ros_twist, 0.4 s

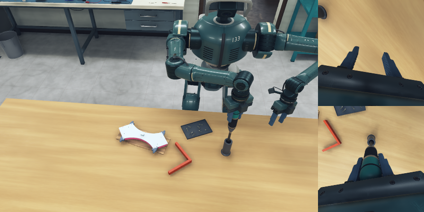R 488 55 266, -1 0 -100, -49 87 1, 36. L 374 286 132, 20 -14 -97, -53 82 -23, 59. Base. Camera 1273 -139 1123, -69 -12 -72, -13 99 -4

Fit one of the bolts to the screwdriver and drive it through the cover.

right_twist: {linear: {x: -0.122, y: -0.039, z: 0.092}, angular: {x: 0.00, y: 0.00, z: 0.00}}
right_gripper: {position: 0.026}
left_twist: {linear: {x: -0.048, y: -0.019, z: -0.064}, angular: {x: -0.39, y: 0.34, z: 1.56}}
left_gripper: {position: 0.028}
cmd_vel: {linear: {x: 0.000, y: 0.000}, angular: {z: 0.000}}
